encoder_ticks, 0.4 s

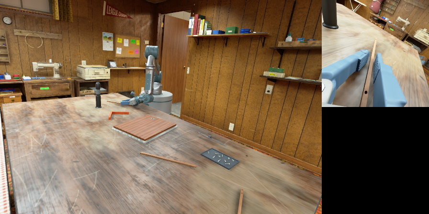R joints -43 49 123 -71 76 -14, 449 82 780, 43 -85 -29, -87 -48 11, 18. Torso joints 54. Base. Camera 1234 1449 1213, -64 -71 -28, -75 65 7
1555,2604,3445,1236,2908,1883,18,54,0,0,2048

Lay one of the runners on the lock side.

1555,2603,3445,1236,2908,1880,14,54,0,0,2048
